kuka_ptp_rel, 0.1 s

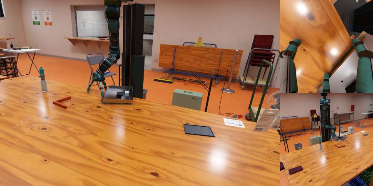R joints -50 -17 107 -40 -86 -93, 266 104 21, 1 0 -100, -82 58 -1, 148, tips 0 -84 153, 73 42 153, -73 42 152. Torso joints 750. Base. Camera 782 1357 494, -56 -76 -34, -81 58 5

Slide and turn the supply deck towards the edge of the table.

PTP_REL {A1 -0.74, A2 -0.15, A3 0.10, A4 -0.15, A5 -1.17, A6 1.10}
